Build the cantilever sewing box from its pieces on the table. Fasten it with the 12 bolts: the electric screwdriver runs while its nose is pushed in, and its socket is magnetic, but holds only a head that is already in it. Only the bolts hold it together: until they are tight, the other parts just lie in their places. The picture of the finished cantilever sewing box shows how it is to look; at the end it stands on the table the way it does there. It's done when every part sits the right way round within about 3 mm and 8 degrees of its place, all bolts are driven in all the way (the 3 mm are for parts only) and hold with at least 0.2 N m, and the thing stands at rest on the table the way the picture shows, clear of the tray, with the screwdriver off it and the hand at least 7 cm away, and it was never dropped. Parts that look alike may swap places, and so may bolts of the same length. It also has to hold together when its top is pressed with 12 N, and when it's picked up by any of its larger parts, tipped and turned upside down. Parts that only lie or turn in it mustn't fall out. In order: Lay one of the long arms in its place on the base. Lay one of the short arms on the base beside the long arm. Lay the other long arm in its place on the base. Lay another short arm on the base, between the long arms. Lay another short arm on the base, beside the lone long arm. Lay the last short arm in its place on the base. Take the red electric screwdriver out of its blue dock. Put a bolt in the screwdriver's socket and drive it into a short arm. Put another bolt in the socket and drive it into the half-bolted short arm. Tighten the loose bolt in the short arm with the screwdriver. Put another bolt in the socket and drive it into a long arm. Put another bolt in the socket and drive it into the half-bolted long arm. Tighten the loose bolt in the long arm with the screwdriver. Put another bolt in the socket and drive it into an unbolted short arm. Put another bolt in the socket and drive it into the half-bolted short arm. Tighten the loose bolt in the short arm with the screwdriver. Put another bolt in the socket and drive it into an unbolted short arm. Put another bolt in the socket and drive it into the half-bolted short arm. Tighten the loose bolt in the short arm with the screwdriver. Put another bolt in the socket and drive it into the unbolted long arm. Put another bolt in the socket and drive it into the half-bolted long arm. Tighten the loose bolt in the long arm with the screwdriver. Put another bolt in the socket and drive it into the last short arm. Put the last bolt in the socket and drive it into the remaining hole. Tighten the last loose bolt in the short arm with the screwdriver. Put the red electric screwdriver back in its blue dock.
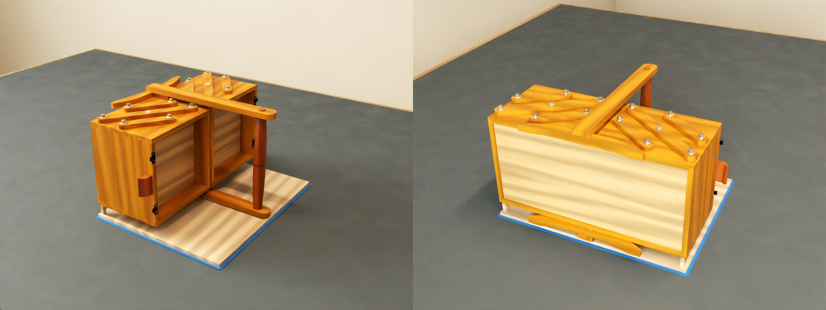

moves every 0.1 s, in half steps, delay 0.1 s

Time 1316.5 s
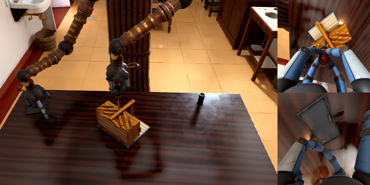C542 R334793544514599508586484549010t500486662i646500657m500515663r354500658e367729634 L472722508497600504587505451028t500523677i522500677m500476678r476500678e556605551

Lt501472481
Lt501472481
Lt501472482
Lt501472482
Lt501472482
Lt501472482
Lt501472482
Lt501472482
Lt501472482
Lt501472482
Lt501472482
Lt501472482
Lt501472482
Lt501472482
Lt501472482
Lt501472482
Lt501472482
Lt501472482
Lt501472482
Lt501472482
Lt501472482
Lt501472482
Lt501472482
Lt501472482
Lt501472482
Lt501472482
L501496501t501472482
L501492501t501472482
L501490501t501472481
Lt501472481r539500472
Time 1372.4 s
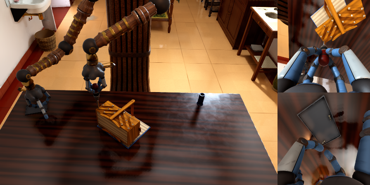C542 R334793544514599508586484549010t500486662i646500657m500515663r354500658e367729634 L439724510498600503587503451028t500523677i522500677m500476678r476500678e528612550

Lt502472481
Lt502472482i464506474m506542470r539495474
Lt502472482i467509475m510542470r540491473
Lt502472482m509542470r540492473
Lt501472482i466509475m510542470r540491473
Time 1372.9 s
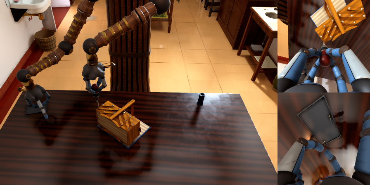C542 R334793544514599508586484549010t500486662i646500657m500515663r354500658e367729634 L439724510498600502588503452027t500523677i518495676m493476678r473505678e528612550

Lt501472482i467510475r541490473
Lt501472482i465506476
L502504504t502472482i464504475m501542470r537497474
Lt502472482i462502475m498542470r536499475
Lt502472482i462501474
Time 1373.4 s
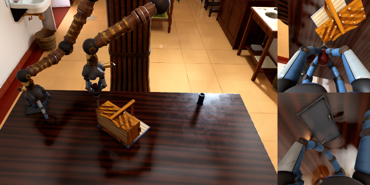C542 R334793544514599508586484549010t500486662i646500657m500515663r354500658e367729634 L439724511498600503587503451028t500523677i524502678m504476678r478497677e528613550

Lt502472482r536500475
L503502503t502472482i462501474m497542470
L503498503t502472482r536500475
L503494503t502472482i462500474
L502492504t502472482m497542470r536500475
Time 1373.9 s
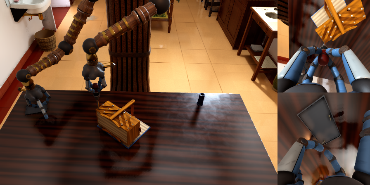C542 R334793544514599508586484549010t500486662i646500657m500515663r354500658e367729634 L439723511498600503587503451028t500523677i523501678m503476678r477498677e528612550

L502488504t502472482i461500473
L501484501t502472482r536500475
L501482501t502472482
L503484503t502472482r536500475
L503486503t502472482
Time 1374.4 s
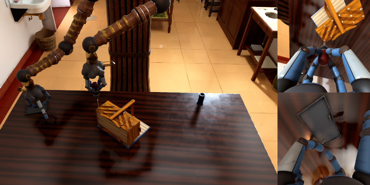C542 R334793544514599508586484549010t500486662i646500657m500515663r354500658e368729634 L439721511498600503587503451028t500523677i523500678m502476678r477499678e529611551

Lt502472482
Lt502472482m497542470
Lt502472482r536501475
Lt503472482
Lt503472482
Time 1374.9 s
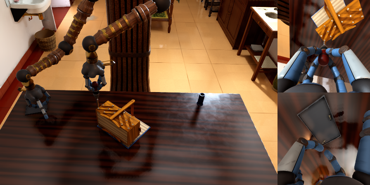C542 R334793544514599508586484549010t500486662i646500657m500515663r354500658e368729634 L439720510498600503587503451028t500523678i523500677m502476678r477499678e529610551

Lt503472481m498542469
Lt503471481
Lt503471482
Lt503472482
Lt503472481i461500472
Lt503471481
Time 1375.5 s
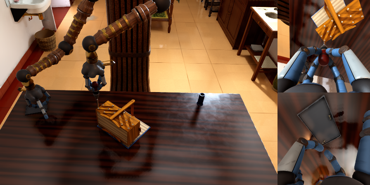C542 R334793544514599508586484549010t500486662i646500657m500515663r354500658e368729634 L439720511498600503587503451028t500523678i523500677m501476678r477500678e529610551

Lt503471481
Lt503471481
Lt503471481
Lt503471481
Lt503471481
Lt503471481
Lt503471481
Lt503471481
Lt503471481
Lt503471481
Lt503471481
Lt503471481
Lt503471481
Lt503471481
Lt503471481
Lt503471481i462501472
Lt503471481
Lt503471482i462501473r537499475
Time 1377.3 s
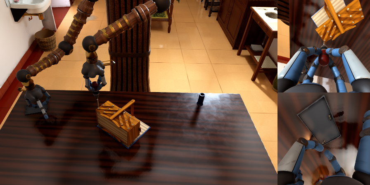C542 R334793544514599508586484549010t500486662i646500657m500515663r354500658e368729634 L439720511498600503587503451028t500523678i522500677m500476678r476500678e529610551

Lt503471481
Lt503471481
Lt503471481
Lt503471481
Lt503471481
Lt503471481
Lt503471481
Lt503471481
Lt503471481
Lt503471481i462502473
Lt503471481
Lt503471481
Lt503471481
Lt503471481
Lt503471481
Lt503471481
Lt503471481
Lt503471481
Lt503471481r537498474
Lt503471481
Lt503471481
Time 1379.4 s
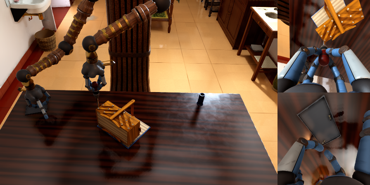C542 R334793544514599508586484549010t500486662i646500657m500515663r354500658e368729634 L439720511498600503587503451028t500523678i522500677m500476678r476500678e529610551

Lt503471481r537499474
Lt503471481
Lt503471481
Lt503471481
Lt503471481
Lt503471481
Lt503471481
Lt503471481
Lt503471481
Lt503471481
Lt503471481
Lt503471481
Lt503471481
Lt503471481
Lt503471481
Lt503471481
Lt503471481
Lt503471481i462501474
Lt503471481
Lt503471481
Lt503471481
Lt503471481
Lt503471481
Lt503471481
Lt503471481
Lt503471481m499542470
Lt503471481
Lt503471481
Lt503471481
Lt503471481
Lt503471481
Lt503471481
Lt503471481
Lt503471481
Lt503471481
Lt503471481
Lt503471481
Lt503471481
Lt503471481
Lt503471481
Lt503471481
Lt503471481
Lt503471481
Lt503471481
Lt503471481
Lt503471481
R502504504t500501500i499500501m500498499 Lt503471481
R502518507t500503498i496500504m500494496r502500502 Lt503471481
R502528510t500505497i493500506m500491494r507500506 Lt503471481
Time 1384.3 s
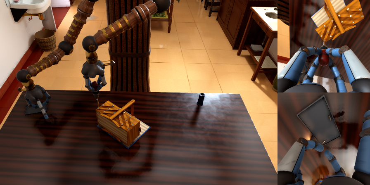C542 R334794544514599508586484549008t500486662i646500658m500514663r354500658e368729634 L439720511498600503587503451028t500523678i522500677m501476678r476500678e529610551

R502534510499498501500t500499501i501500499m500501501r500500499 Lt503471481
R502532510 Lt503471481
R503528508 Lt503471481
R503522506r497500498 Lt503471481
R503516503r499500500 Lt503471481
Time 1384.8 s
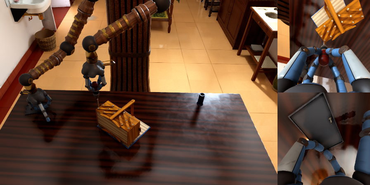C542 R334803546514599508585484549008t500486663i645500658m500513662r355500658e370731635 L439720511498600503587503451028t500523678i522500677m501476678r476500678e529610551

R501506501 Lt503471481
Rr501500501 Lt503471481
Lt503471481
R503498503 Lt503471481
Lt503471481
Rt500500501 Lt503471481
Lt503471481
Lt503471481
Lt503471481
Rt500500501 Lt503471481
Rt500505500m500495500 Lt503471481
Lt503471481
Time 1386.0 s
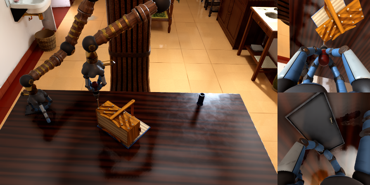C542 R334805546513599508586485549007t500487663i646500658m500514663r354500658e370731635 L439720511498600503587503451028t500523678i522500677m501476678r476500678e529610551

Rt500505500m500495500 Lt503471481
Rt500500499m500499500 Lt503471481
Rt500501498i497500503m500497497r502500502 Lt503471481
Ri494500505r504500504 Lt503471481
Rt500503499i494500505m500497498r506500505 Lt503471481
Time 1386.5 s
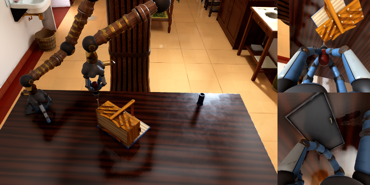C542 R334805546513599508586485549000t500490663i645500658m500510663r354500658e370731635 L439720511498600503587503451028t500523678i522500677m501476678r476500678e529610551

Ri495500504r505500504 Lt503471481
Ri495500504r504500503 Lt503471481
Ri495500504r505500503 Lt503471481
Ri496500503r505500504e509500487 Lt503471481
Rr506500504 Lt503471481
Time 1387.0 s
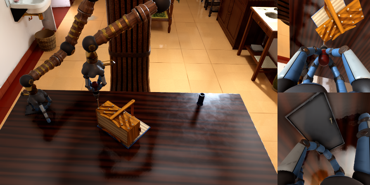C542 R334805546513599508586485549000t500491663i636500666m500510663r363500665e370731635 L439720511498600503587503451028t500523678i522500677m501476678r476500678e529610551

Rm500496497 Lt503471481
Ri499500501r502500501 Lt503471481
Rr501500501 Lt503471481
R500498503i499500500 Lt503471481
R494496503i502500498 Lt503471481
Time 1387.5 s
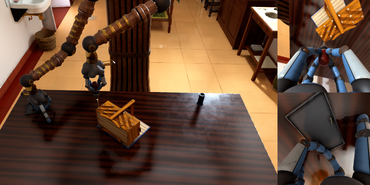C542 R334805546513599508585484550000t500491663i634500667m500510663r367500668e372732634 L439720511498600503587503451028t500523678i522500677m501476678r476500678e529610551

R487494505i501500499 Lt503471481
R482494505495500506500t500502498i498500501r501500500 Lt503471481
R480496506491500513500 Lt503471481
R482498508491500516500 Lt503471481
R482500508491500516500 Lt503471481
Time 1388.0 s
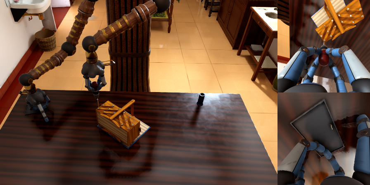C542 R330805547509600504586490550000t500491663i632500668m500510663r369500669e373732637 L439720510498600503587503451028t500523678i522500677m501476678r476500678e529610551

R486502506493500513500 Lt503471481
R493504505m500497498 Lt503471481
R496504502t500501499m500499499 Lt503471481
Rt500499500m500501500 Lt503471481
Rt500498500 Lt503471481
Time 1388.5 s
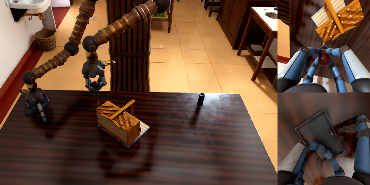C542 R326805547500600500586500550000t500491663i631501668m500510663r368500668e376735640 L439720511498600503587503451028t500523678i522500677m501476678r476500678e529610551

Rt500497501m500502501 Lt503471481
Rt500497500m500503500 Lt503471481
Rt500495500i502499499m500506500r499499500 Lt503471481
Ri508498494m500504500r492499495 Lt503471481
Rt500497500i511498492r490499493 Lt503471481
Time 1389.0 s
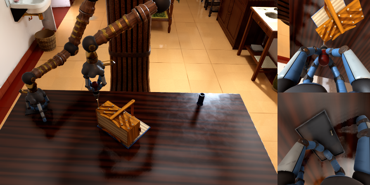C542 R326806547500600500587500550008t500487663i632501668m500514663r367501668e376735640 L439720511498600503587503451028t500523678i522500677m501476678r476500678e529610551

Ri511499491r488499490 Lt503471481
Ri508500494r494500495 Lt503471481
Rr496500496 Lt503471481
Rt500499501 Lt503471481
R504496498m500501501r499500499 Lt503471481
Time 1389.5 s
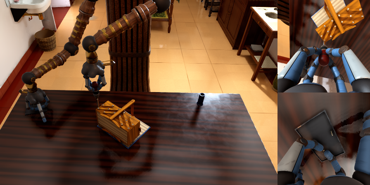C542 R326806547500600500586500550012t500484662i646500657m500516662r355500659e376735640 L439720511498600503587503451028t500523678i522500677m501476678r476500678e529610551

R507496493t500498501 Lt503471481i463501475
R510496490t500499501 Lt503471481
R510498490 Lt503471481
Lt503471481
Lt503471481
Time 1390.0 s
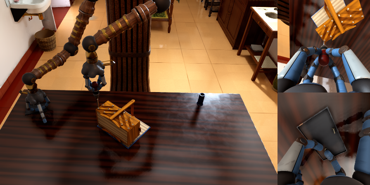C542 R327806545500600500587500550013t500484663i646500657m500516663r354500657e375734638 L439720511498600503587503451028t500523678i522500677m501476678r476500678e529610551

R504498501 Lt503471481
Lt503471481
Rt500500499 Lt503471481
Lt503471481
Lt503471481
Lt503471481
Rt500500501m499500500 Lt503471481
Lt503471481
Lt503471481
Lt503471481
Lt503471481
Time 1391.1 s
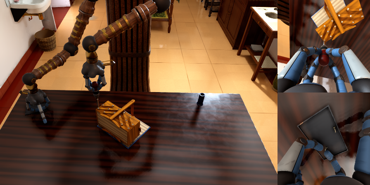C542 R328806545500600500586500550012t500484663i646500657m500516663r354500657e375734638 L439720511498600503587503451028t500523678i522500677m501476678r476500678e529610551

Lt503471481
Lt503471481
Lt503471481
Lt503471481
Lt503471481
Lt503471481
Lt503471481
Lt503471481
Lt503471481
Lt503471481
Lt503471481
Lt503471481
Lt503471481
R501500501 Lt503471481
R501502501 Lt503471481
Rm501500500 Lt503471481
R503502503 Lt503471481
Lt503471481
Rt500501500m500499500 Lt503471481
R503500503t500504501m500496501 Lt503471481
Lt503471481
Rt500504501m500496501 Lt503471481
Rt500505500m500495500 Lt503471481
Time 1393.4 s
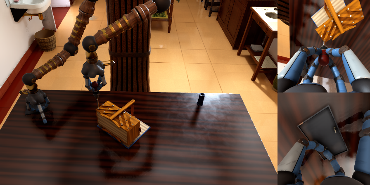C542 R328806545500600500586500550004t500488663i646500657m500512663r354500657e375734638 L439720511498600503587503451028t500523678i522500677m501476678r476500678e529610551

Rt500505500m500495500 Lt503471481
Rt500499500m500499500 Lt503471481
Rt500501499i497500502m500497498r504500503 Lt503471481
Ri495500504r506500505 Lt503471481
Ri493500506r508500506e512504487 Lt503471481
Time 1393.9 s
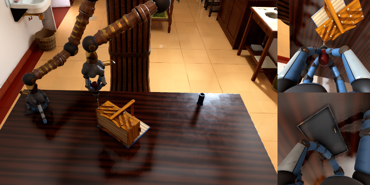C542 R328806545501600500586500550000t500492662i644500659m500508662r356500660e375734638 L439720511498600503587503451028t500523678i522500677m501476678r476500678e529610551

Ri493500506r507500506 Lt503471481
Ri492500506r507500505 Lt503471481
Ri495500504r506500504 Lt503471481
Ri496500503 Lt503471481
Lt503471481
Ri498500501r503500502 Lt503471481
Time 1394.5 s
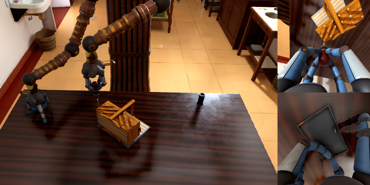C542 R328806545500600500586500550000t500492662i636500666m500508662r366500666e377735637 L439720511498600503587503451028t500523678i522500677m501476678r476500678e529610551

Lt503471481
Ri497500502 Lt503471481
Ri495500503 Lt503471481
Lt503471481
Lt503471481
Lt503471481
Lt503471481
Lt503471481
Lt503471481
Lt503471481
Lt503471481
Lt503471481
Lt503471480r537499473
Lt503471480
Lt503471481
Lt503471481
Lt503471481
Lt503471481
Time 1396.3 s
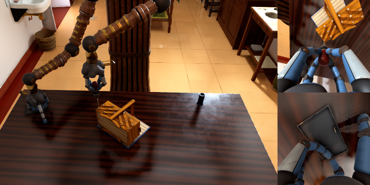C542 R328806545500600500586500550000t500492662i635500666m500508662r366500666e377735637 L439720511498600503587503451028t500523678i523500677m501476678r476500678e529610551

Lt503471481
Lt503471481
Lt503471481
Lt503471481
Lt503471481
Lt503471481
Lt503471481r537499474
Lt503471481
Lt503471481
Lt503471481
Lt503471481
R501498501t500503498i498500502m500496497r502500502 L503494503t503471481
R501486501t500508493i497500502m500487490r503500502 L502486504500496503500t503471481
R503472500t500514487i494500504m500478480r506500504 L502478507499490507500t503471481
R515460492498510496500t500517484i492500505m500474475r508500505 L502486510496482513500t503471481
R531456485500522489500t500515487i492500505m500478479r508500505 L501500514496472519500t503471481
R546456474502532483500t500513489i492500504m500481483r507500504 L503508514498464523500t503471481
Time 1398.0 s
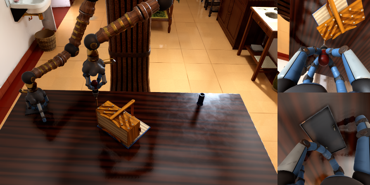C542 R329801544502600499588499548000t500493662i629500670m500507662r371500670e377735637 L439718511493600501590507458028t500523678i523500677m501476678r476500678e533607551

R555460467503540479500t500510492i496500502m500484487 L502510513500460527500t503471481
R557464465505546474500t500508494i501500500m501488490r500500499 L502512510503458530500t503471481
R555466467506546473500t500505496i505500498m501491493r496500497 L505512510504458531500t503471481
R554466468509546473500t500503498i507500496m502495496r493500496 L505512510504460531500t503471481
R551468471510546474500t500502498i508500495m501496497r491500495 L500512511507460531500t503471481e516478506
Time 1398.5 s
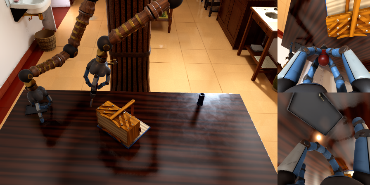C542 R344791535521598499597479511000t500493662i626500672m500507662r376500673e377732629 L438722514469595494595530494028t500523677i523500677m501476678r476500678e545604551

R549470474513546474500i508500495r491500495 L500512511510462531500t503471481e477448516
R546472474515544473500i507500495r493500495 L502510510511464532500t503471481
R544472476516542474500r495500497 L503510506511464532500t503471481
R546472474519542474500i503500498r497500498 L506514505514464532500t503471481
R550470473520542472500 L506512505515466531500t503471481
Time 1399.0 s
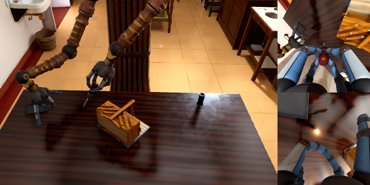C542 R357783527543590497584458465000t500493662i636500666m500507662r364500665e377730620 L437726515446583487578555530028t500523677i523500677m501476678r476500678e543593555

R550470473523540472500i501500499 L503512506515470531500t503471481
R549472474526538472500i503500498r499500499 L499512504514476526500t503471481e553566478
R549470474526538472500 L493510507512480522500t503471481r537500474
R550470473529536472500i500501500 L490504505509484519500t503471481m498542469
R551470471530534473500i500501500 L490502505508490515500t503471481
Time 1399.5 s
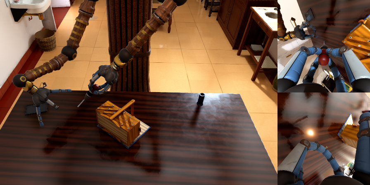C542 R371775519564577496551454428000t500493662i640500663m500507662r362500664e379727612 L436729516431570481551565557028t500523677i523500677m501476678r476500678e551602552

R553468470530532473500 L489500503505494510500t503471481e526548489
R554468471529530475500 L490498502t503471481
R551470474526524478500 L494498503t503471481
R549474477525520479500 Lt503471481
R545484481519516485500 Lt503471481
